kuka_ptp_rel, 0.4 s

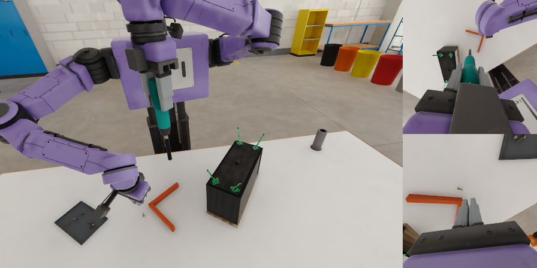R joints 68 51 90 107 -61 -105 -52, 396 -193 828, -30 0 -95, -60 -78 18, 6. L joints 108 4 102 80 -25 -133 69, 434 -71 1168, 0 0 -100, -86 -51 0, 36. Torso joints 771. Base. Camera 824 -102 1334, -79 25 -56, 33 94 -4

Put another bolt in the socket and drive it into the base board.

R: PTP_REL {A1 -3.42, A2 1.84, A3 2.34, A4 4.78, A5 -9.41, A6 2.21, A7 -22.21}
R: GRIP(16.1)
L: PTP_REL {A1 -0.07, A2 0.03, A3 -0.01, A4 0.11, A5 -0.10, A6 0.07, A7 0.01}
L: GRIP(0.4)
